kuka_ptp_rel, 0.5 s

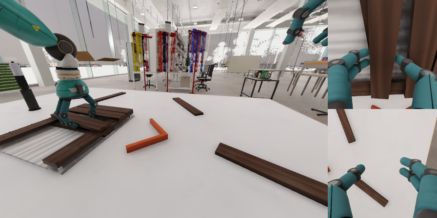R joints 82 96 -38 111 -89 85 -50, 519 -366 293, 42 0 -91, 0 -100 0, 69, tips 0 -44 145, 12 43 147, -12 42 146. L joints 120 64 -124 85 -67 54 10, 556 305 40, 0 2 -100, 91 -41 -1, 50, tips 0 34 145, 12 -33 146, -12 -33 146. Torso joints 419. Base. Head 0 22. Camera 194 0 228, 93 0 -37, 0 -100 0

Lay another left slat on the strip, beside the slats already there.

R: PTP_REL {A1 0.18, A2 0.10, A3 0.12, A4 -0.07, A5 0.12, A6 0.12, A7 -0.08}
R: GRIP(69.7)
L: PTP_REL {A1 1.61, A2 8.33, A3 -0.46, A4 11.48, A5 -11.63, A6 -11.21, A7 8.85}
L: GRIP(52.1)
L: SET_thumb({thumb_x 0.0, thumb_y 1.2, thumb_z -0.2})
L: SET_middle({middle_x 0.0, middle_y -1.0, middle_z 0.0})
SET_torso({t1 -1.0})
